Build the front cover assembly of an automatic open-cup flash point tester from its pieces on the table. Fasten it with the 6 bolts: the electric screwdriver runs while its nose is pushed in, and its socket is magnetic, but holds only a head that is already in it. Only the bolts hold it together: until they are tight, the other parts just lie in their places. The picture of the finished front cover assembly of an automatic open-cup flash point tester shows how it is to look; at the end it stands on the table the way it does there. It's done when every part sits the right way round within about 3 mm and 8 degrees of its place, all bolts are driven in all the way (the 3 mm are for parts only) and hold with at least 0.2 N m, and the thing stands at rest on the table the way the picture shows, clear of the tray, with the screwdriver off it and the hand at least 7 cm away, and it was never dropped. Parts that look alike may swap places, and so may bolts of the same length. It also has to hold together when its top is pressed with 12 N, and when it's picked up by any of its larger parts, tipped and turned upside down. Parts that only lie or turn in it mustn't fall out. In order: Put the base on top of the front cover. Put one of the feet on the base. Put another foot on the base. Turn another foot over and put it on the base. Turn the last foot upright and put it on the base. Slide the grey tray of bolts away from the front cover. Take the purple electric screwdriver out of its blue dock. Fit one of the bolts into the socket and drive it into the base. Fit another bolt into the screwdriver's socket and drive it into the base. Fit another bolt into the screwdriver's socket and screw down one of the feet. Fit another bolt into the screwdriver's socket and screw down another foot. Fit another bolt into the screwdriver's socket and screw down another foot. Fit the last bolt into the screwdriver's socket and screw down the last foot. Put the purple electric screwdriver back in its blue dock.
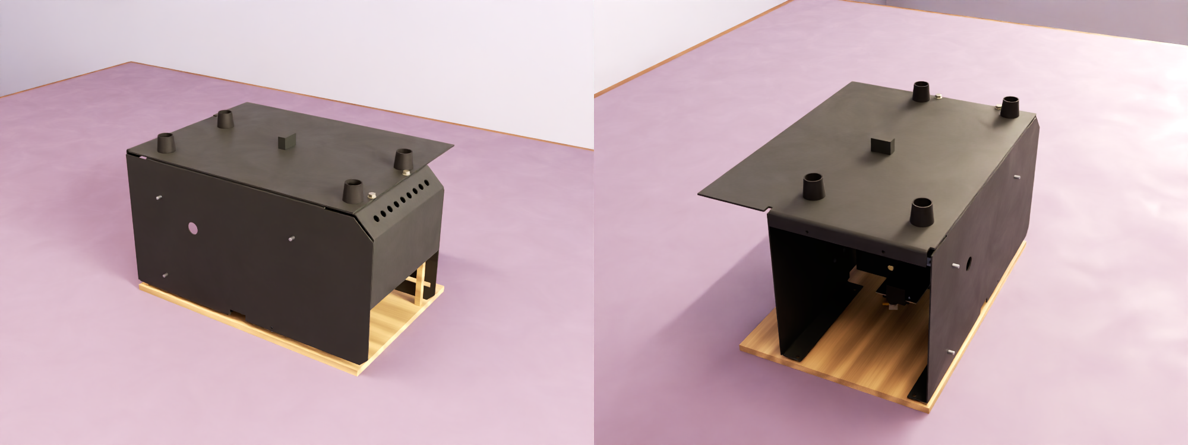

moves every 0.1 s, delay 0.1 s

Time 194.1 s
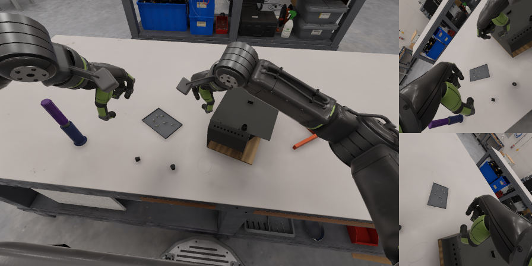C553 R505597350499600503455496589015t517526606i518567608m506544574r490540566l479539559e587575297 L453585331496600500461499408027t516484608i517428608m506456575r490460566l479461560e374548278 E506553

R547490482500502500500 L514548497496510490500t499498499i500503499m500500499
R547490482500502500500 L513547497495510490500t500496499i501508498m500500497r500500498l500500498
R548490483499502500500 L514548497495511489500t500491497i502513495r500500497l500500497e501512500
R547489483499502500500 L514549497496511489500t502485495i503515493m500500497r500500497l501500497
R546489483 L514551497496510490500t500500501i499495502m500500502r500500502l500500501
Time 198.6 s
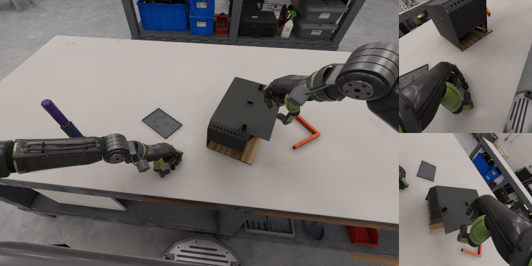C553 R548589334500600503461497592015t517526606i517567608m506544574r490540566l479539559e618570271 L475650323527594479431503427015t517474606i517432608m506456574r490460566l478461559e383573287 E506553

hold
Lt501496500i501504500
Lt501495500i501505500
hold
Li500505500
Li500505500
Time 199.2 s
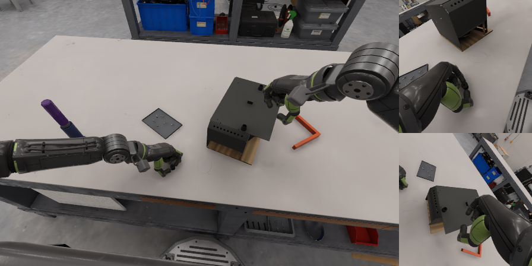C553 R548589334500600503461497592015t517526606i517567608m506544574r490540566l479539559e618570271 L475650324527594479431503427008t518470606i518437608m506456574r490460566l478461559e383573287 E506553

Lt499499500i500505500
Lt500497500i501505500
Lt500501500i500501500
Lt500498499i500502498m500500499r500500499l501500499
Lt500496498i500504497m500500497r500500497l501500497
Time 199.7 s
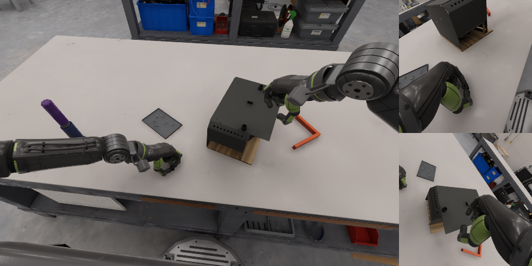C553 R548589334500600503461497592015t517526606i518567608m506544574r490540566l479539559e618570271 L475650324527594479431503427006t518469606i518440608m506457574r490460566l478461559e383573287 E506553

hold
Lt501496498i501505498m500500497r500500497
Lm500500497r500500497l501500498
L500498499503500502500m500500497l501499498
L500496498506500506500t500497499m500500497r500500497l500500498
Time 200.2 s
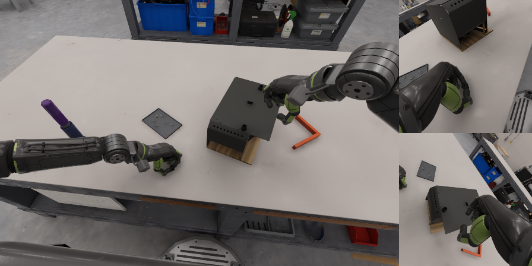C553 R548589334500600503461497592015t517526606i518567608m506544574r490540566l479539559e618570271 L475650324526594479431503427004t518467606i518441608m506456569r490460562l479461556e383573287 E506553

L500495498508500509500m500500497r500500497l500500498
L500494498511500511500m500500497l500500498e502506501
L501495498512500512500m500500497r500499498l500499498
L501497499512500513500m500500497r500499498l500499498
L501497499513500513500m500499498
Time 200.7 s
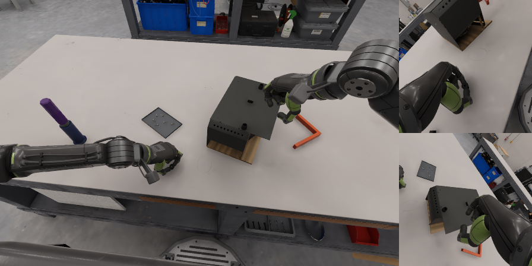C553 R548588334500600504461497592015t517526606i518567608m506544574r490540566l479539559e618570272 L474647324508600497431503428004t518467606i518441608m506456565r490460558l479460552e384575286 E506553

L501498499513500513500r500499499l500499499
L501498499512500513500m500499499
L501498499512500513500r499499499
L501499498512500513500r499499499
L500500498512500512500r499499499
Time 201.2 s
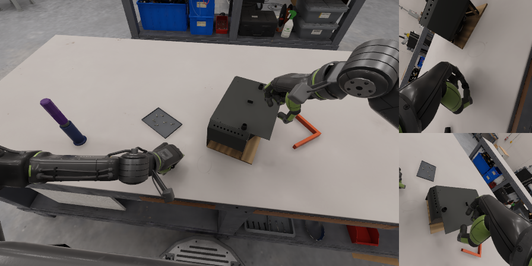C553 R548588334500600503461497592015t517526606i518567608m506544574r490540566l479539559e618570272 L474646324481595523430503429004t518467606i518441608m506455563r490459556l478459551e391584290 E506553

L500500499512500512500r500498499
L501500499512500513500
L501500499513500513500
L501500499513500513500e520512508
L500500498512500513500
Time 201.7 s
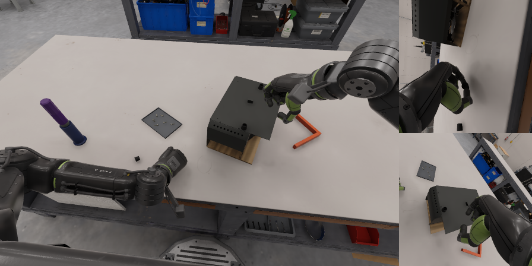C553 R548588334500600503461497592015t517526606i518567608m506544574r490540566l479539559e618570272 L473646325460580544429503429004t518467606i518441608m506455563r490457556l478458551e400591293 E506553

L500500499512500513500
L500501498511500512500
L500501498509500510500
L500502498506500506500
L500503499i501504498
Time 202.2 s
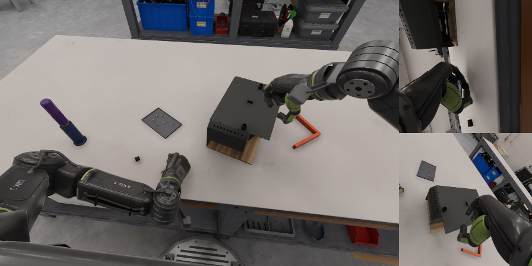C553 R548588334500600503461497592015t517526606i518567608m506544574r490540566l479539559e617570272 L473646325446562557429502430004t518467606i518441608m506455563r490457556l478458551e408597295 E506553

L499502500501500501500t500499499i500502499
Lt500501500i500499500
Lt500504501i499497500
Lt500506502i500495500
Lt499507499i499491500m500501505r500501502l500501503
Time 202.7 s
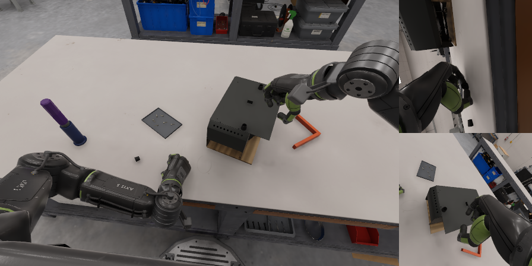C553 R548588334500600503461497592015t517526606i518567608m506544574r490540566l479539559e617570272 L473647325445561557429502430008t518469607i518438608m506455563r490457556l478458551e409598295 E506553

Lt499505499i499493500m500502507r500502506
Lt499502499i499496500m500502508r500502504l501502506
L500498499m500500506r500501507
L500494498499501499500m500499504r500501505l500500503
L500489497498501498500m500499503r500501505l500500502
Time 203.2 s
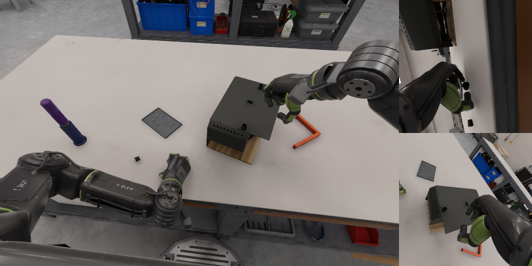C553 R548588334499600503461497592015t517526606i518567608m506544574r490540566l479539559e617570272 L473647325446562557429502430016t517475606i517431608m506457572r490459563l479461557e409598295 E506553

L500488497495500494500r500500502l500500502
L500489496491499490500r500500501
L500488495488500488500e483486500
L500488494488500487500
L500490495490500489500
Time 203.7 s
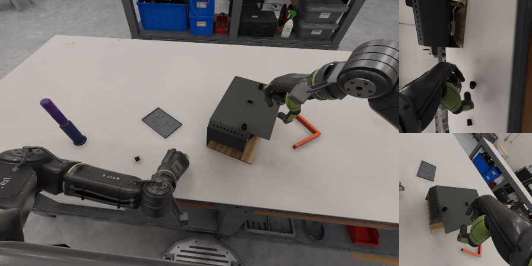C553 R548588334500600503461497592015t517526606i518567608m506544574r490540566l479539559e617569272 L474641323457577547429503430016t517475606i517431608m506456574r490460566l478461559e403592294 E506553

L501493496492500492500
L501496498495500496500
hold
hold
hold
L499499499
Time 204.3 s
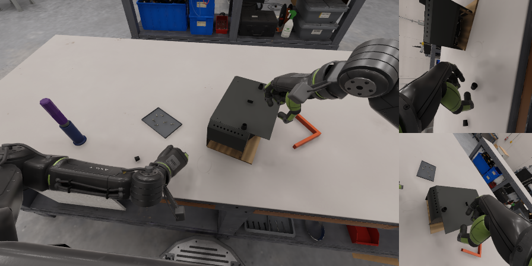C553 R548588334500600503461497592015t517526606i518567608m506544574r490540566l479539559e617569272 L474639321465585538429502430016t517475606i517431608m506456574r490460566l478461559e398589293 E506553

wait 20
L499499499498500497500
L499500500495500494500
L499501501492500491500
L498501502489501489500
L498501502487501487500
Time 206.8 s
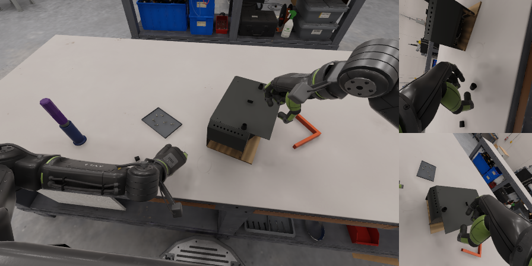C553 R548588334499600503461497592015t517526606i518567608m506544574r490540566l479539559e617569272 L474640322474592530429503429016t517475606i517431608m506456574r490460566l478461559e392585291 E506553

L498502502487501486500e483482491
L498502502487501487500
L498502502487501487500
L499502503487501487500
L499501503487500486500
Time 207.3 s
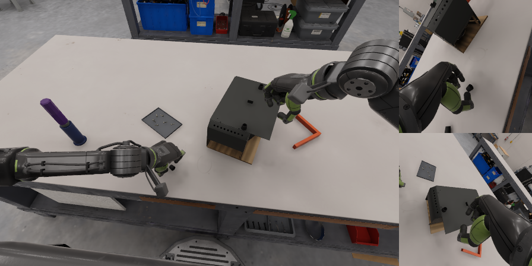C553 R548588334500600503461497592015t517526606i518567608m506544574r490540566l479539559e618570272 L475642322498600506428503430016t517475606i517431608m506456574r490460566l478461559e384577286 E506553

L498502502487500486500
L497503501487501487500
L498503501488501488500
L499502501490501489500
L500506501493500493500
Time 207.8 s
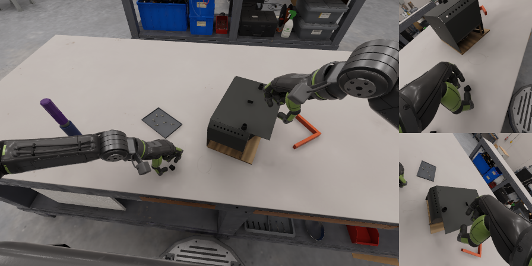C553 R548588334500600503461497592015t517526606i518567608m506544574r490540566l479539559e618570272 L475643323522596482428503430016t517475606i517431608m506456574r490460566l478461559e382572285 E506553

L500512501
L501512499499500499500
L500509499
L500505499
hold
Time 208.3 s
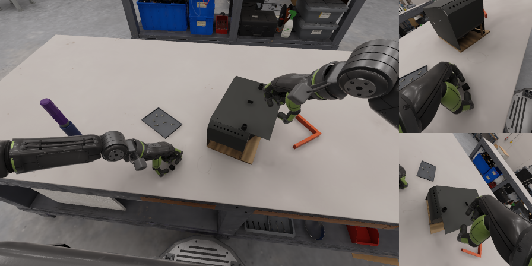C553 R548588334500600503461497592015t517526606i518567608m506544574r490540566l479539559e618570272 L475649323527594478429504430016t517475606i517431608m506456574r490460566l478461559e383573286 E506553

L500499499
hold
Lt501495500i501505500
hold
Lt500496500i500505500
Lt500498500i501505500
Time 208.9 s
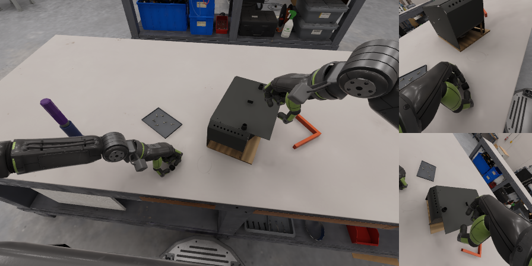C553 R548588334500600503461497592015t517526606i518567608m506544574r490540566l479539559e618570272 L475649323526594478429504430010t518471606i518435608m506456574r490460566l478461559e383574286 E506553

Li501505500
Lt500499500i501505500
Lt500497500i500505500
Lt500496500i500505500
Lt500500499i500501499
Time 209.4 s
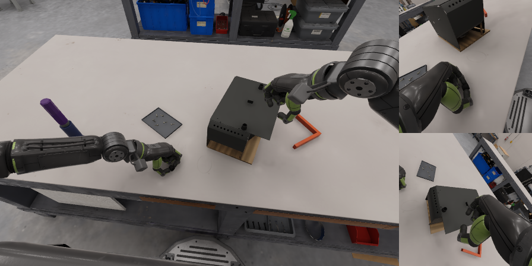C553 R548588334500600503461497592015t517526606i518567608m506544574r490540566l479539559e618570272 L475649323526594478429504430005t518469607i518441608m506456574r490460566l478461559e383574286 E506553

Lt500498498i500503497m500500499r500500498l500500499
L500499499501500501500t501496498i501504497m500500497r500500497l501500497
L500497499504500503500
L500495499507500506500i501505498m500500497r500500497
L500494498509500510500t500496498m500500497r500500497l501500498
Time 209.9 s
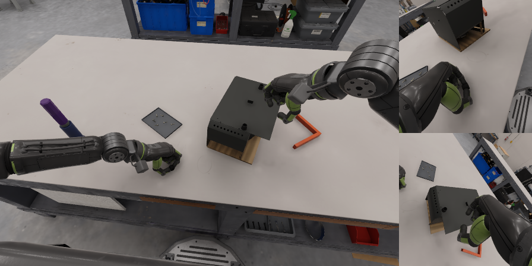C553 R548588334500600503461497592015t517526606i518567608m506544574r490540566l479539559e618570272 L475648323522596483428504430004t518467606i519441608m506456571r490460563l479461556e383574285 E506553

L501494499512500512500m500500497l500500498
L501496499513500512500m500500497r500500497l500500498
L501497499513500512500m500500497l500500498e506508503
L501497499513500512500m500500497r500499497l500499498
L501498499513500512500m500500497l500499498
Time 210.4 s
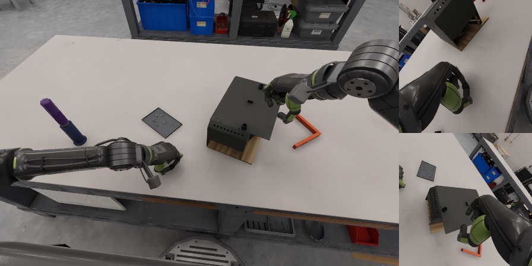C553 R548588334500600503461497592015t517526606i518567608m506544574r490540566l479539559e618570272 L474647324499600506428504431003t518467606i518441608m506456566r490460559l479460553e385579286 E506553

L501498499513500512500m500500497r500499498l500499498
L501498498513500512500m500499498r500499498
L501499498513500513500l500499499
L501499498513500513500m500499499r499499499
L501499498513500512500r499498499
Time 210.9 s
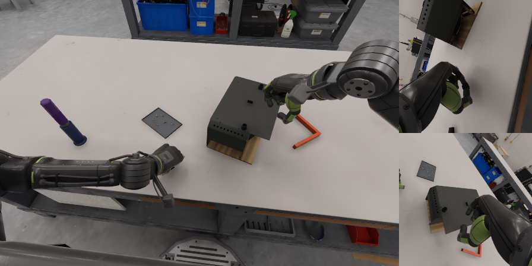C553 R548588334500600503461497592015t517526606i518567608m506544574r490540566l479539559e618570272 L474646325479594528427504432004t518467606i518441608m506455563r490458556l478459551e390585288 E506553

L500500499513501512500
L500500499512500513500e517512507
L500500499512500512500
L501501499513500512500
L501502498513500512500
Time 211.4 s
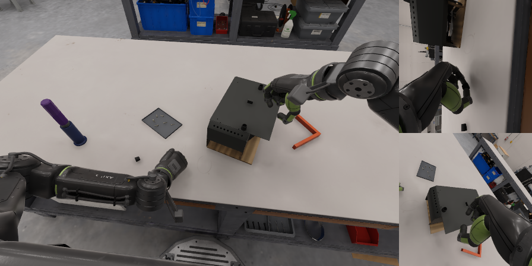C553 R548589334500600503461497592015t517526606i518567608m506544574r490540566l479539559e618570272 L473646325457575550426503433004t518467606i518441608m506455563r490457556l478458551e400595291 E506553

L501501498511500511500t499497499
L500500498509500508500
L499502499505500505500
L499503500502500502500t500498499i500504499
Lt500499500i500501500
